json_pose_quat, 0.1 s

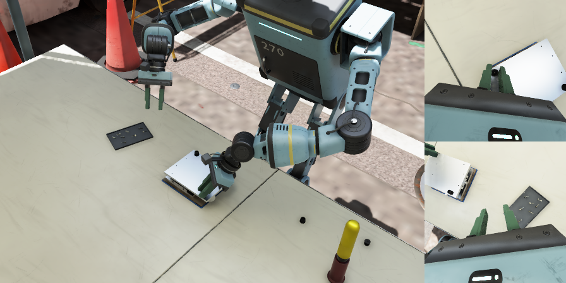R 508 -257 145, 46 33 -82, 57 -82 0, 35. L 630 83 59, 44 -37 -82, -65 -76 0, 16. Base. Camera 1340 746 1136, -56 -49 -67, -66 75 0
{"right": {"position": [0.508, -0.257, 0.145], "rotation": [0.091, -0.911, -0.286, -0.283], "gripper": 0.035}, "left": {"position": [0.630, 0.083, 0.059], "rotation": [0.102, 0.895, -0.328, 0.284], "gripper": 0.016}, "base": [0.000, 0.000, 0.000]}

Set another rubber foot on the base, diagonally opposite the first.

{"left": {"position": [0.630, 0.083, 0.058], "rotation": [0.102, 0.895, -0.328, 0.283], "gripper": 0.031}}
